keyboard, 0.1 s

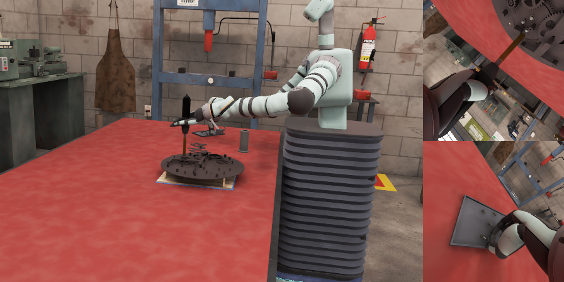R 22 501 2083, 0 100 0, -10 0 99, 0, tips 15 34 89, 16 45 91, 5 38 53. L -119 316 1467, -85 16 -49, 44 -26 -86, 0, tips 15 -58 96, 18 -62 105, 4 -32 101. Base. Camera 501, 1 25 97, 100 -5 0

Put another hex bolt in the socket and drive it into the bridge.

-
